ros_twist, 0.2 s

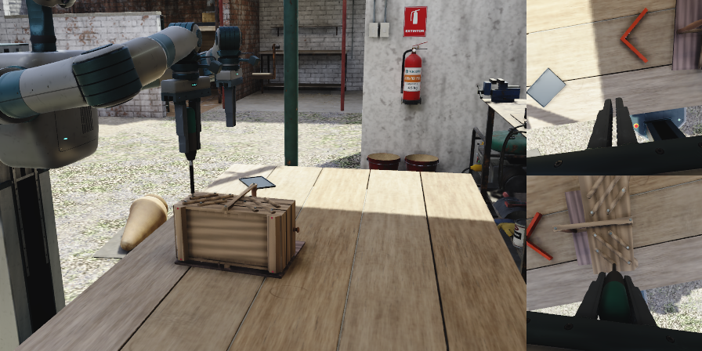R 481 -72 1052, 0 1 -100, -34 -94 -1, 32. L 468 323 1043, -1 0 -100, -1 -100 0, 7. Base. Camera 962 -1292 1329, -23 94 -26, 97 23 -2

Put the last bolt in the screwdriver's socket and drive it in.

right_twist: {linear: {x: -0.003, y: 0.002, z: -0.009}, angular: {x: 0.00, y: 0.00, z: 0.00}}
right_gripper: {position: 0.023}
left_twist: {linear: {x: 0.000, y: 0.000, z: 0.000}, angular: {x: 0.00, y: 0.00, z: 0.00}}
left_gripper: {position: 0.009}
cmd_vel: {linear: {x: 0.000, y: 0.000}, angular: {z: 0.00}}
